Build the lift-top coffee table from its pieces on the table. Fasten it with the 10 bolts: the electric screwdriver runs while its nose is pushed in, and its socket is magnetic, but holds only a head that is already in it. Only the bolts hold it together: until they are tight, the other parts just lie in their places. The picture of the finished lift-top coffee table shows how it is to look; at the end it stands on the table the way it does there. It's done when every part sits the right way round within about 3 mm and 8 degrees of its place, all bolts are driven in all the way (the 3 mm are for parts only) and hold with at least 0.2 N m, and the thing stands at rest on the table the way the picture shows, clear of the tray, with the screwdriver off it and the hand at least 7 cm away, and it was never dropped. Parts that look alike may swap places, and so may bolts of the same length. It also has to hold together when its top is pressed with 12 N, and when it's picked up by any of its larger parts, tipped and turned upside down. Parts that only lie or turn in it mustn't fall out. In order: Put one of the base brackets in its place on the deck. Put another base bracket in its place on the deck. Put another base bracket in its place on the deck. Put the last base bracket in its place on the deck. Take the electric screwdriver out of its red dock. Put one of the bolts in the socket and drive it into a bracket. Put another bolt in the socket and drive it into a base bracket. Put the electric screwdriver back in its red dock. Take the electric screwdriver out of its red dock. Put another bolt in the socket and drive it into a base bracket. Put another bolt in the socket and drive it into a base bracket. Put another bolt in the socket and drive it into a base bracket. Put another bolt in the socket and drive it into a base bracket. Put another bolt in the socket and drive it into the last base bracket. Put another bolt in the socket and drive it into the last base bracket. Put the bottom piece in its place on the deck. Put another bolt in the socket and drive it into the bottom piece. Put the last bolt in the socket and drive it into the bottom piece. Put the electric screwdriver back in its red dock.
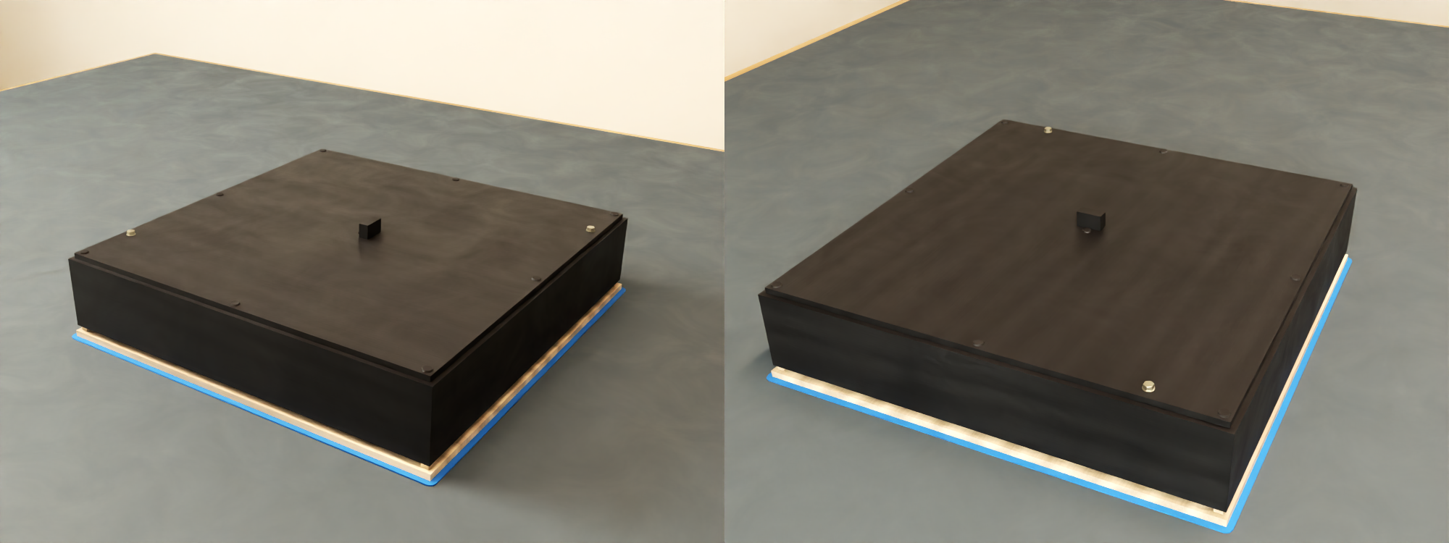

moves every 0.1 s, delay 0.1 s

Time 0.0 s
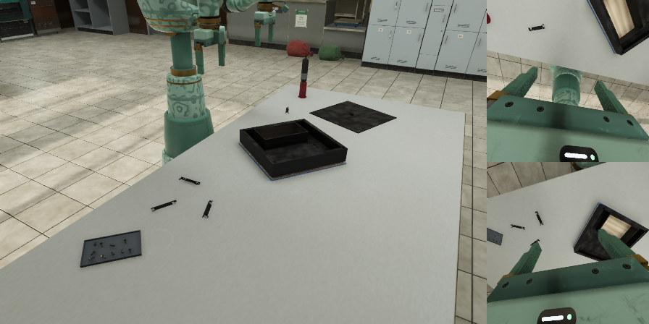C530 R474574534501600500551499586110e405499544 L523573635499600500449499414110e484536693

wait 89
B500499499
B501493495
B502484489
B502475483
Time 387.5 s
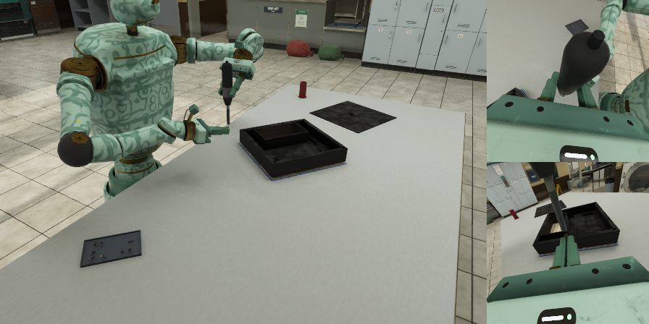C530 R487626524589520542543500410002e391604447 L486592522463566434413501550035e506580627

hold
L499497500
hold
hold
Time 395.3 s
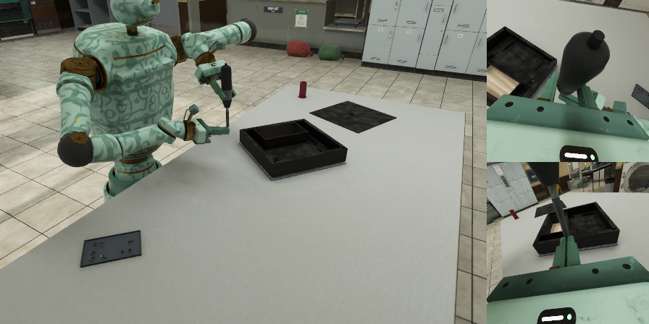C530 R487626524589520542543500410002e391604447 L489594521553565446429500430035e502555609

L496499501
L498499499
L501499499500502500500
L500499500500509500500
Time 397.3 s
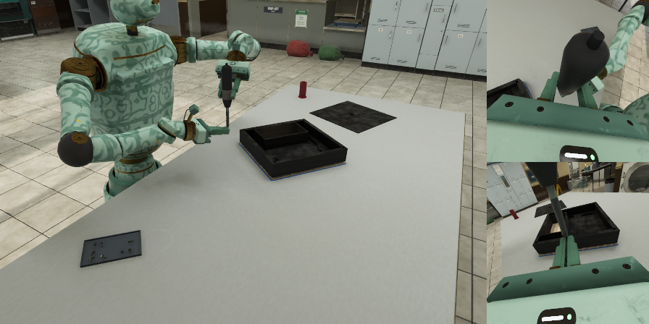C530 R487626524589520542543500410002e391604447 L486594521475565428406500533035e506578631

L497498503500516500500
L498497501500509500500
hold
hold
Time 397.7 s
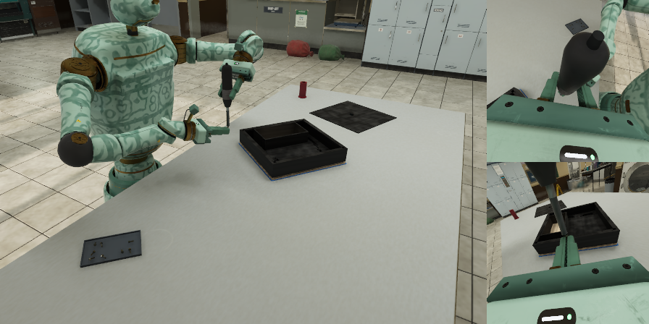C530 R487626524589520542543500410002e391604447 L485594522462565435414500550035e506580627

L500498501
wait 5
L499498500
hold
L499497501
L500497501
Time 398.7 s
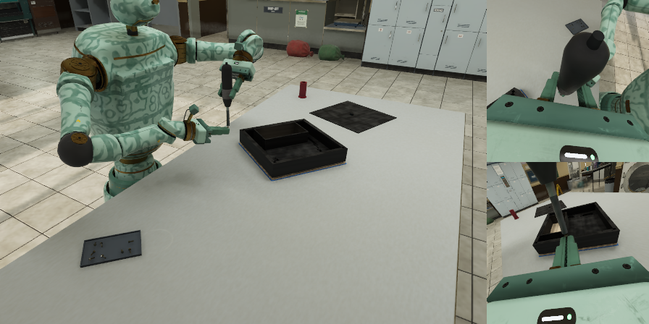C530 R487626524589520542543500410002e391604447 L485594521462566435413500550035e506580627

hold
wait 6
L499498500
L499496500
L499495501
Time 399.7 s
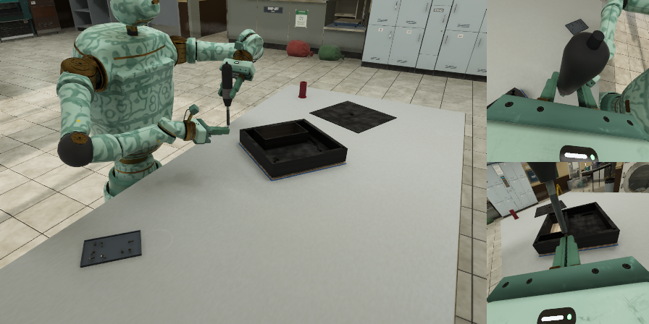C530 R487626524589520542543500410002e391604447 L485593521462566434413500550035e506580627

L499495501
L500495501
hold
L499496500
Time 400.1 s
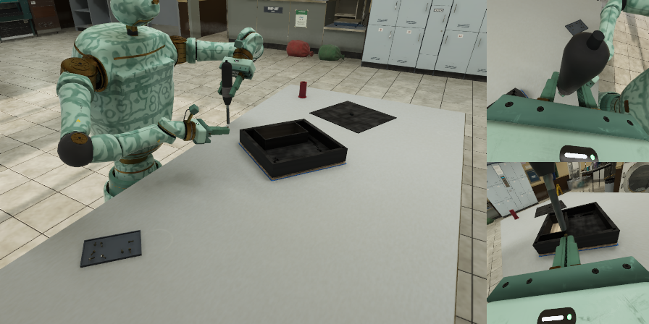C530 R487626524589520542543500410002e391604447 L485592521462566434413501550035e506579626

hold
hold
hold
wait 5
R495500498
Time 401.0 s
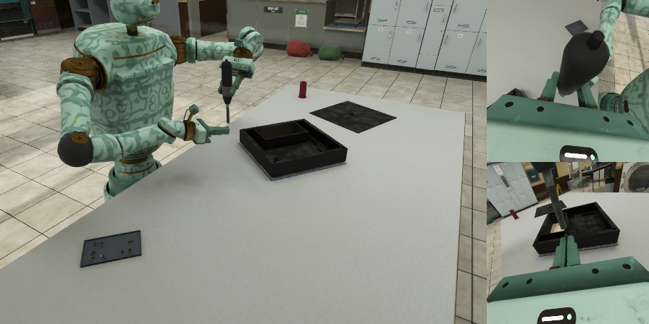C530 R487626524589520542543500410002e391604447 L485591521462566434413500550035e506579626

R489500495
R480499491
R473499488
R470500485502500502500
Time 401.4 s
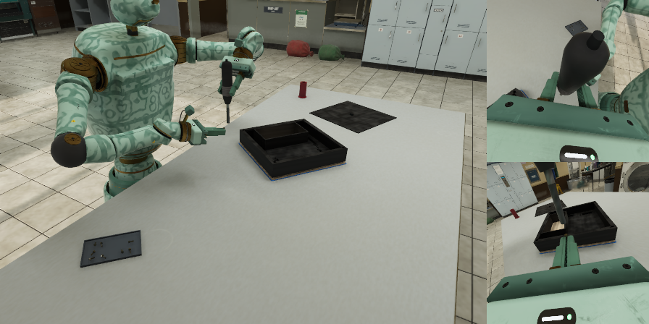C530 R482626522589520542543500410002e385604446 L485591521462566434413500550035e506579626

R472501482504501505500
R475505476510503512500
R478509470517506520500
R480511467521509525500
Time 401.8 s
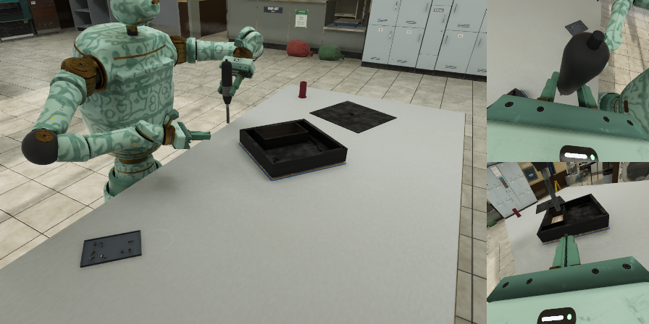C530 R470627513587525541540511409002e370598442 L485591521462565434413500550035e506579626

R481511465522512527500
R481511465521514527500
R481511465520515526500
R480511464519517526500
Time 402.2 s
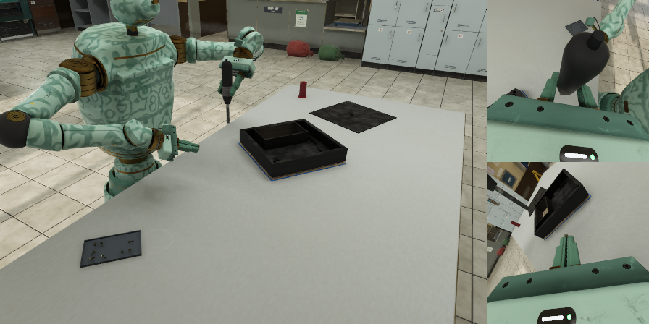C530 R461632498581545539512551415002e359584440 L485591521462566434413500550035e506579626

R480511464518519526500
R481511464518520526500e484488503
R481511464517522526500e482501504
R480510465515523524500
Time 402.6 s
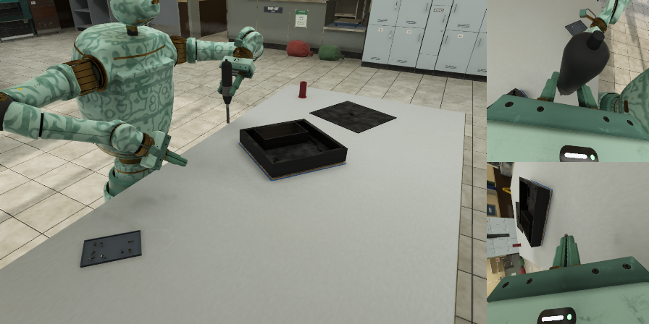C530 R453637482570564533466570437002e351575441 L485591521462566434413500550035e506579626

R479510464514524524500
R479510463513526524500
R479511463512527523500 L500499501
R480510463510528522500
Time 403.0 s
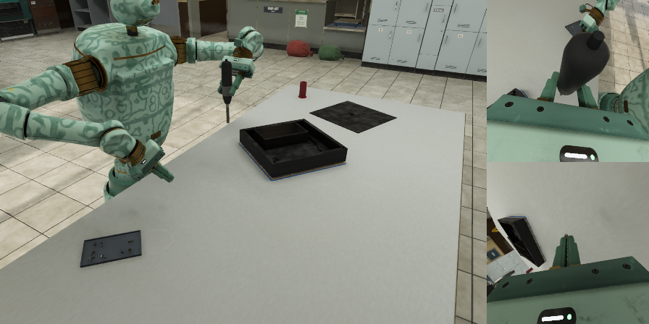C530 R444641467555580526425560473002e345576442 L485591521462566434413501550035e506579626

R479509463508529521500
R478509463507531521500
R478510462505531520500
R479509462503531519500
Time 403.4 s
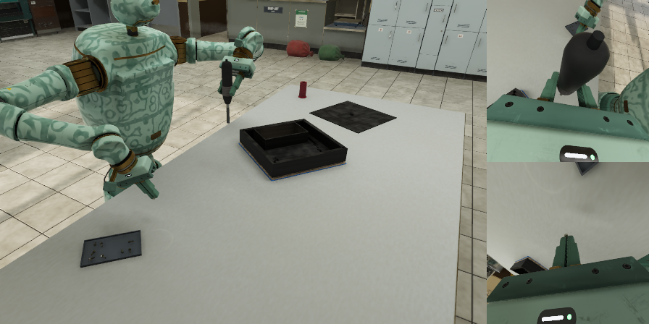C530 R435646451537591518408534518002e344576443 L485591521462566434413501550035e506579626

R478509463502533519500
R479508464500533518500
R479508463498533517500
R480509465497531515500
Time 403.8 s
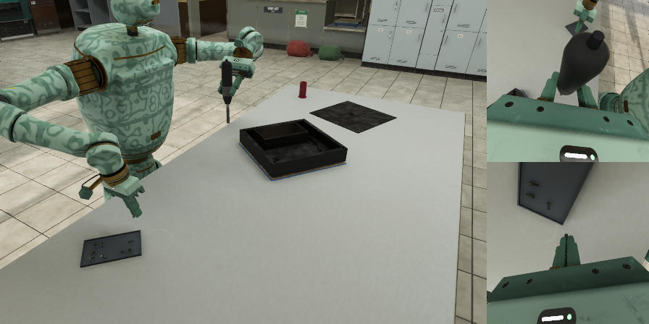C530 R426650434518598509422509562002e347575442 L485591521462566434413501550035e506579626

R483509470496527512500
R488511480496518508500e509504498
R494515491498509504500
R499514497
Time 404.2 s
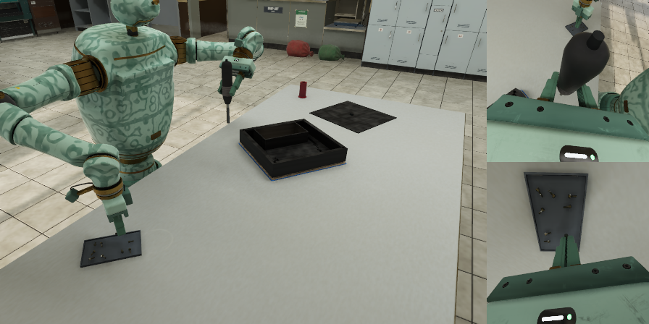C530 R419655422502600501451500587002e352575441 L485591521463566434413501550035e506579626

R500510500
R499506500
R499504500
hold
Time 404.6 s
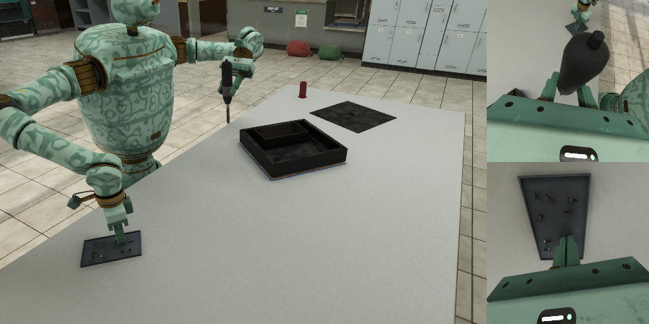C530 R419660421501600501453500588002e354576440 L485591521462566434413500550035e506579626

hold
hold
R500500501500500500515
R500500500500500500507
hold
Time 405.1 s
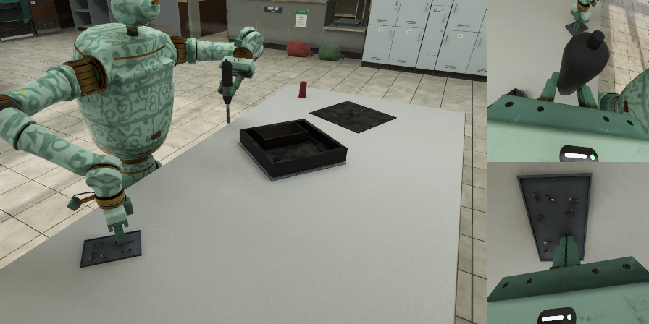C530 R419661421501600501453500588007e354576440 L485591521462566434413500550035e506579626

hold
R499499501
R499497501
R500495500
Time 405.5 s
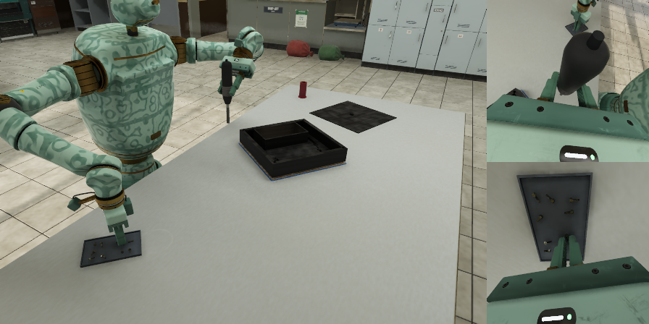C530 R419661421501600501453500588007e354576440 L485591521462566435413500550035e506579626

R500492500
R499490501
R499488501
R500488500
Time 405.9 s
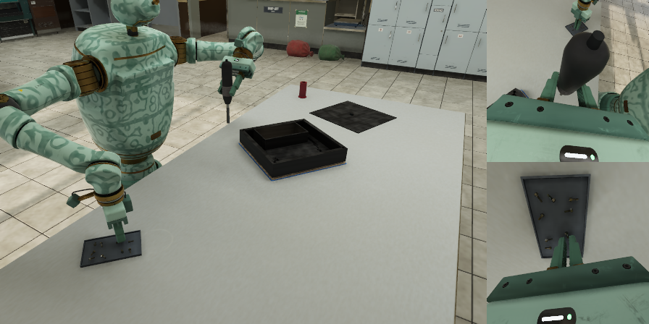C530 R419658421501600501453500588007e353576440 L485591521462566435413500550035e506579626

R500490500
R500493501
R500496501
R499498500
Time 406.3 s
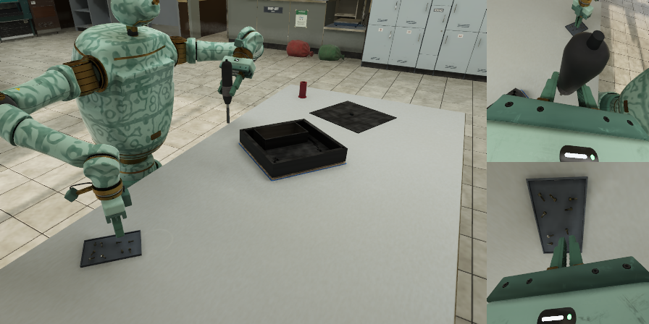C530 R419654421501600501453500588007e352575441 L485591521462566435413500550035e506579626

hold
hold
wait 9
R500499501500500500503
hold
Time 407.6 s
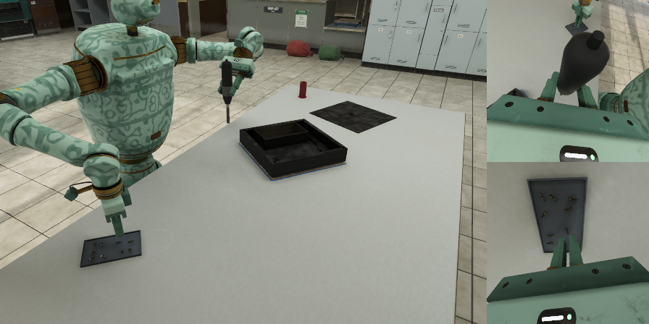C530 R419653421501600501453500588007e352575441 L485591521462566434413500550035e506579626

R500498500 L500498501499500501500
R499497500 L500498501499499501500
R499496500 L500498501
L500498501
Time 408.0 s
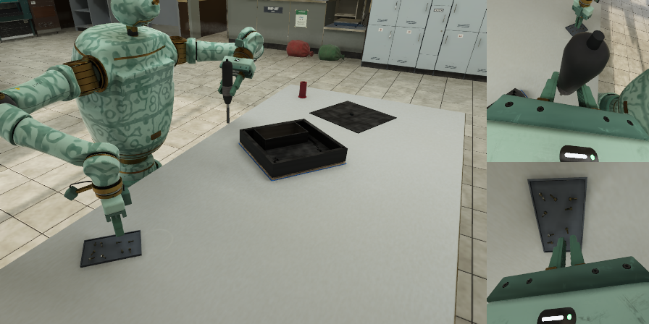C530 R419653421501600501453500588010e352575441 L485591521462565434413500550035e506579627

hold
hold
L499498501
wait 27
R500500501500502500500
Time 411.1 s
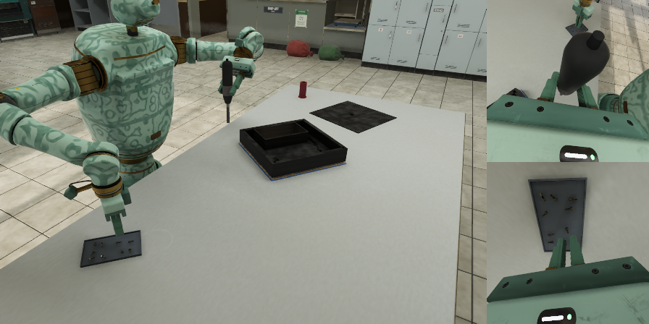C530 R419652421501600501453500588010e352575441 L486591522462565434413500549035e506579627

R500502500500507500500
R500506500500512500500
R501511500500517500500
R500513500499517500500
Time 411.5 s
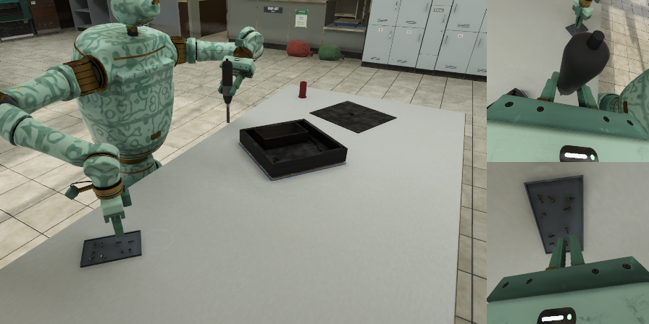C530 R419654421501600501462500593010e352575440 L486591522462565434413500549035e506579627

R500513500499512500500
R500512501
R500508500500501500500
R500503500
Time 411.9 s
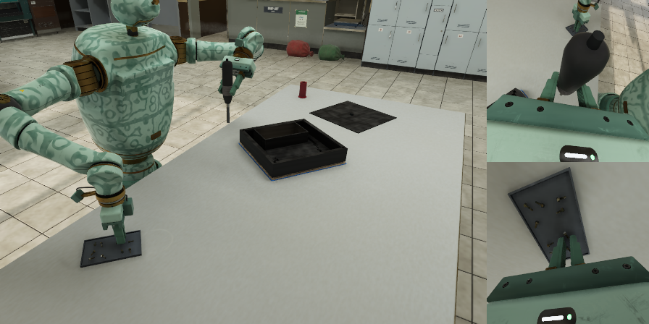C530 R419659421501600500479500598010e355576440 L486591522462565434413500549035e506579627

hold
R499500501500500500497
R499500501500500500504
hold
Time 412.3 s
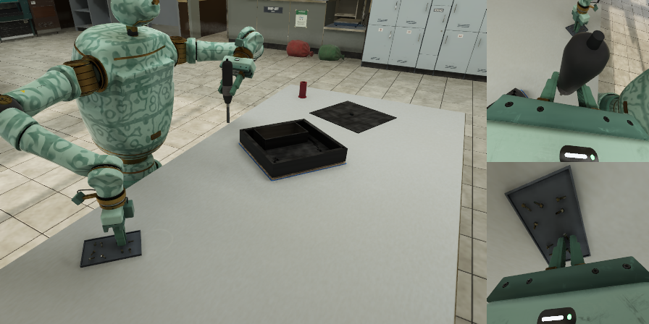C530 R419661420501600500479500598010e355577440 L486591522462565434413500549035e506579627

R500499500
hold
hold
hold
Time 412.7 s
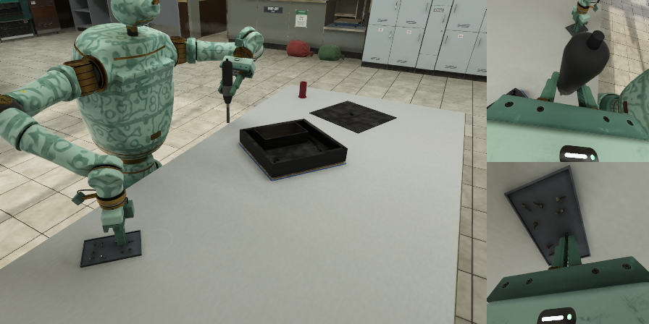C530 R419661421501600500479500598004e355577440 L486591522462565434413500549035e506579627

R499501500
hold
R500501501
R500501500500500500495
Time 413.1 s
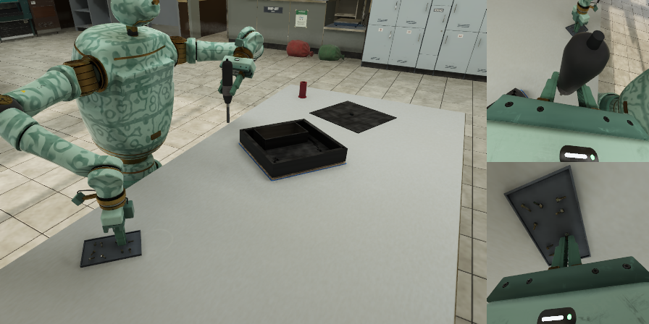C530 R419661420501600500479500598004e355577440 L486591522462565434413500549035e506579627

hold
hold
hold
hold
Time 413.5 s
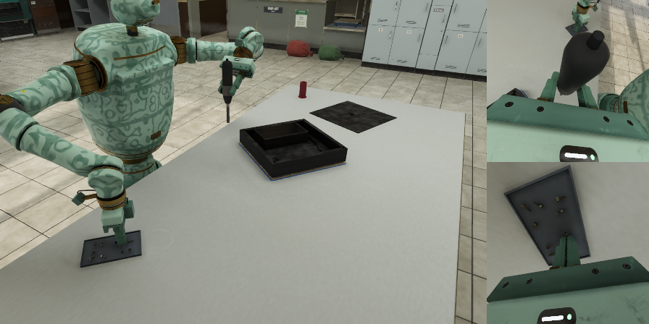C530 R419661421501600500479500598002e356577440 L485591522462565434413500549035e506579627

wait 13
R499498500 L500498500
R500495501500499499500
R502488505501496497500 L499497501
R505483511501491496500
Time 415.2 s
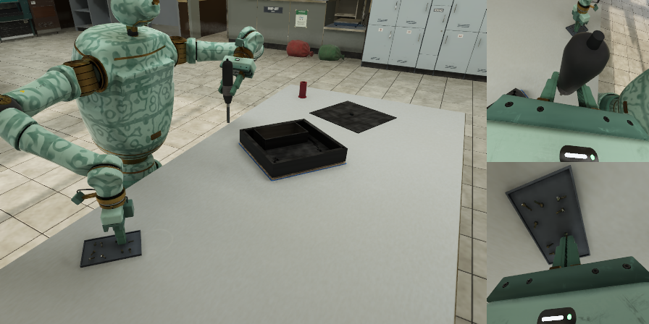C530 R420660421502600500478500597002e355577440 L486591521462565434413500549035e506579627

R509480518501483494500
R513480525502477490500
R516483530501472488500
R519487533500469486500 L499499501
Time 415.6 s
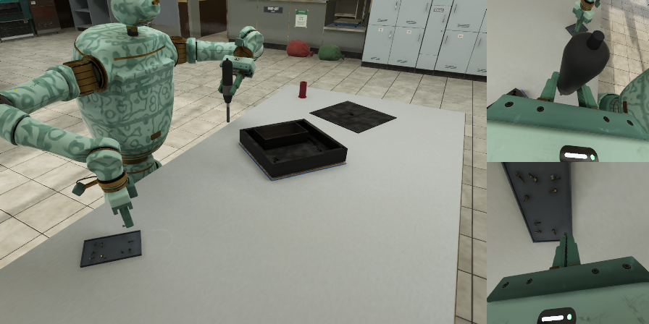C530 R425651430513599504451503587002e349576441 L486590522462565434413500549035e506579627

R519491534498468485500
R519492535497467483500 L500500500
R519492535495467482500
R519492536493467482500
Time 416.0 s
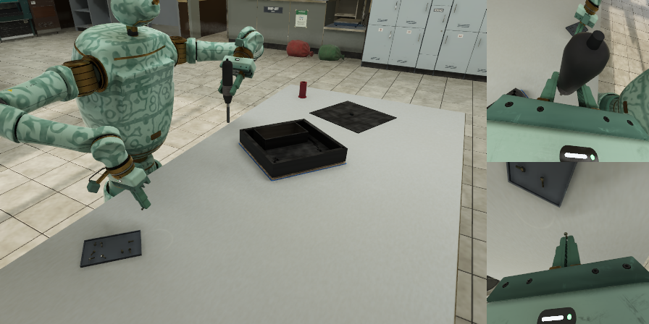C530 R433647445532594511418522552002e345577442 L486591521462565434413500549035e506579627

R519492536491468481500
R519491536490469480500
R519491536488470480500e502499500 L499499501
R519491536486470479500
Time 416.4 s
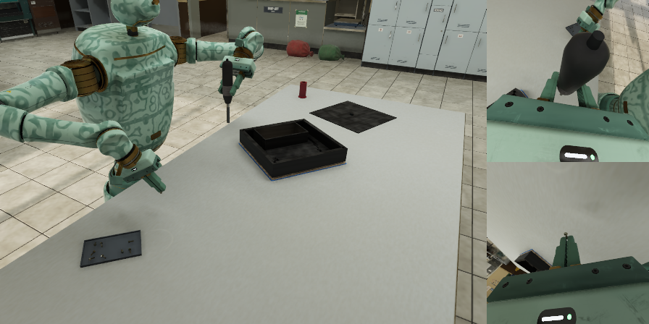C530 R442643461551584518414551504002e344578443 L486591521462565434413500549035e506579627

R519491536485471479500
R519492535484472478500
R519491535483473477500
R518490535482475477500e515503496
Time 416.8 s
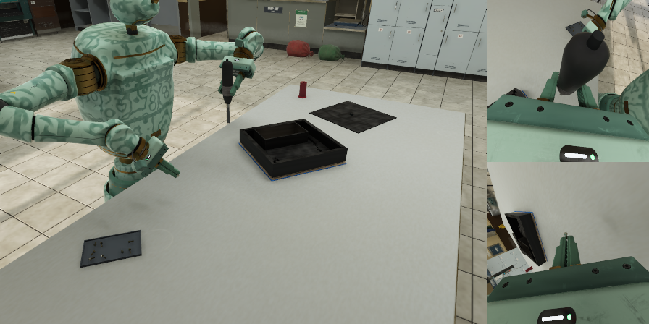C530 R450640477566571525443569456002e347579442 L486591521462565434413500549035e506579627

R518489536480476476500
R518490536479477475500
R518491536479479475500
R518490536479481475500
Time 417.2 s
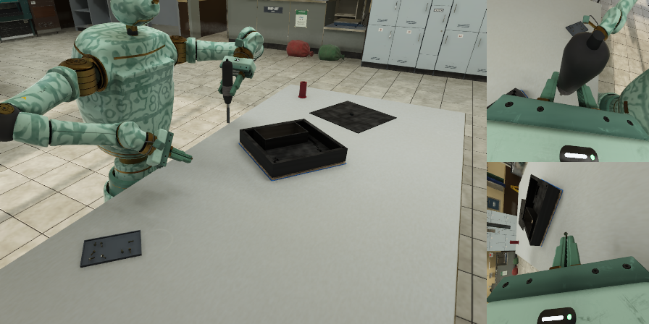C530 R458636492578553532490562422002e354582440 L486591522462565434413500549035e506579627

R518489535478482474500
R518489535477484473500
R518490535478487474500
R520490532481490477500
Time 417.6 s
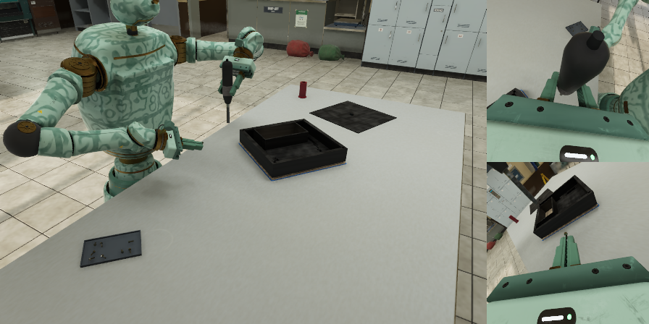C530 R466631508586533539531528409002e364593441 L486591522462565434413500549035e506579627

R524491529486493482500
R527493525491496488500
R528495520495498494500
R527495514
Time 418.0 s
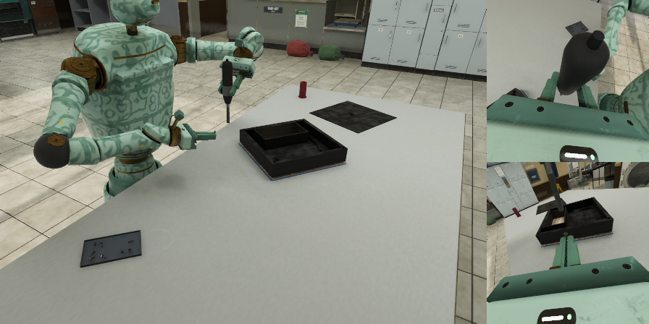C530 R477628520588520542543501410002e377603444 L486591522462565434413500549035e506579627

R522496511
R516497508
R509498505
R504499503
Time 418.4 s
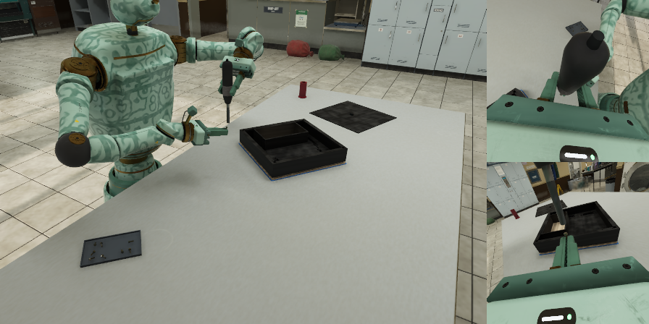C530 R486627524588520542543500410002e389604447 L486591522462565434413500549035e506579627

hold
R500499500
hold
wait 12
L499502501
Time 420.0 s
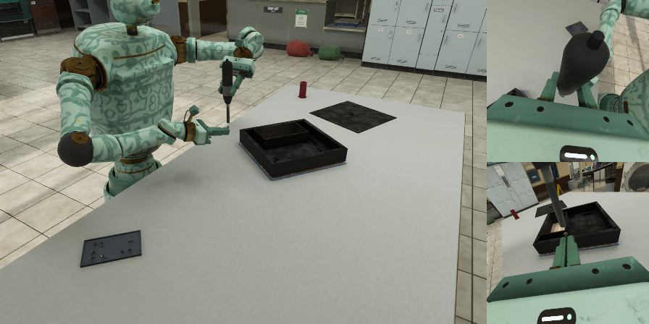C530 R487626524588520542543501410002e391604447 L486591522462565434413500549035e506579627

L499505501
L499505501
L500503501
L500502500
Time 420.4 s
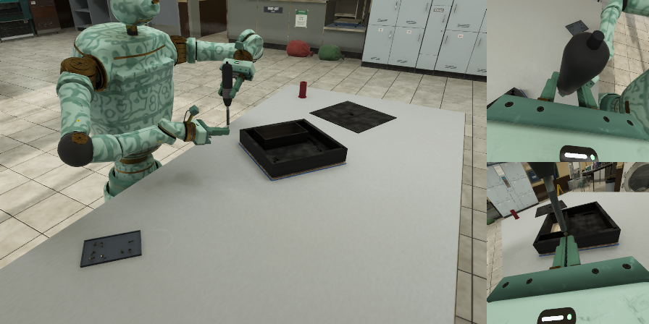C530 R487626524588520542543501410002e391604447 L485593522462565434413500549035e506580627

hold
hold
L500499502
hold
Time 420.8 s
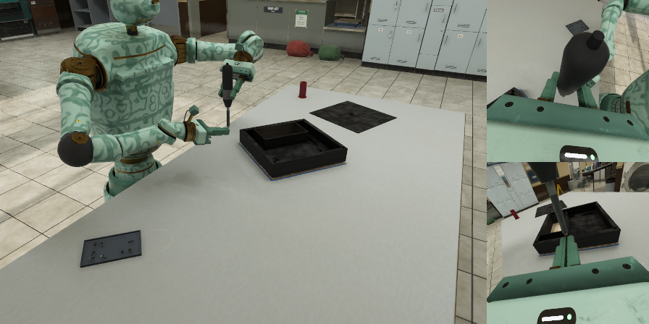C530 R487626524588520542543501410002e391604447 L486594522462565434413500549035e506581627

L498499501
L498499499
L500499499500499500500
L501499500500493500500
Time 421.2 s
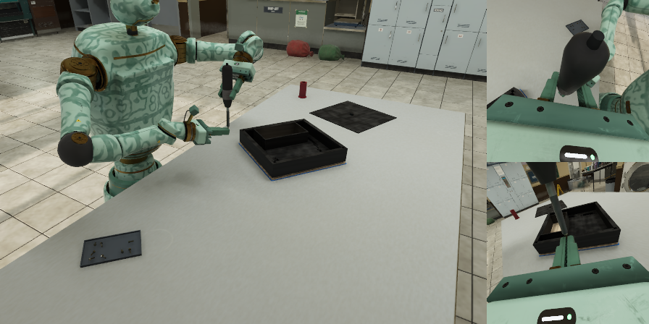C530 R487626524588520542543501410002e391604447 L485594521463565434413500549035e506581627

L501499501500485500500
L500498501499482500500
L500498500499482500500
L501499500500481500500
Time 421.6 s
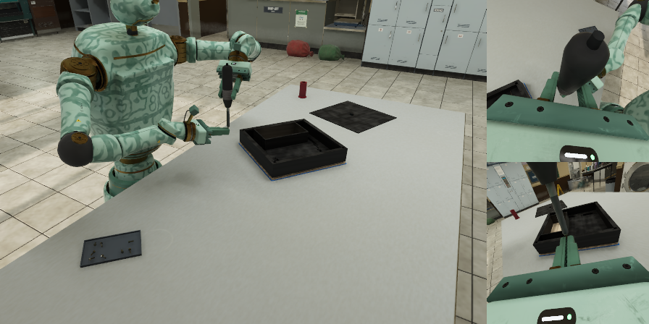C530 R487626524588520542543501410002e391604447 L486594521478564427404500529035e506579631

L501498500500481500500
L501498501500482500500
L500498501500482500500
L500498500500481500500
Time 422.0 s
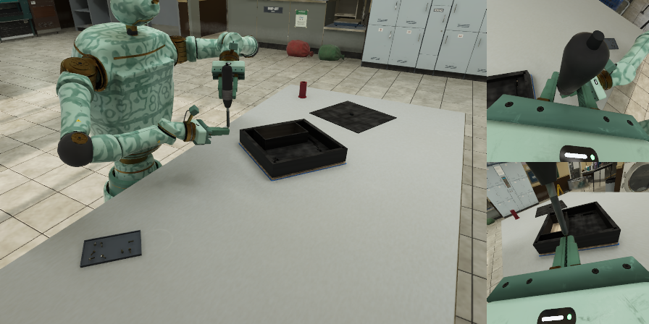C530 R487626524588520542543501410002e391604447 L487594521500565424400500501035e506575632

L500498499500481500500
L501499500500481501500
L502499502500481501500
L501499502500481500500
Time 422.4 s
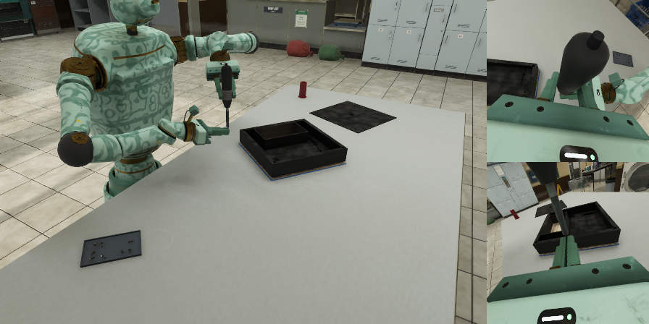C530 R487627524588520542543501410002e391604447 L488594521521565427404499472035e506570627

L500499501500482500500
L500498500500481500500
L501499501500481500500
L501499502500481500500e493476476
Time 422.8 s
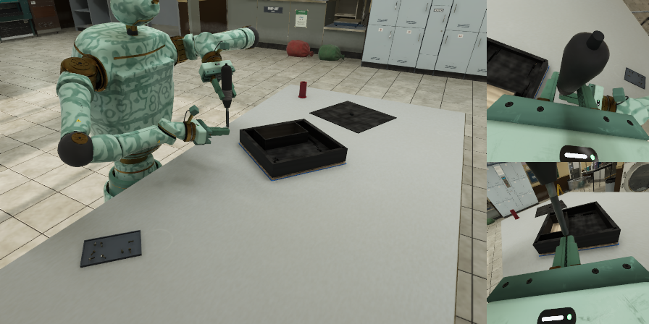C530 R487626524588520542543501410002e391604447 L488594521541565436416499445035e505563619

L500499502500482500500
L500498501501488500500
L499497500
L499497501
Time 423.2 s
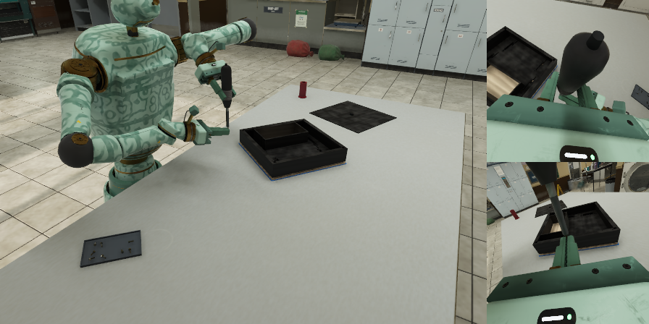C530 R487626524588520542543501410002e391604447 L489594521554565446430500429035e502554610

hold
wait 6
L499498501
L499497501
hold
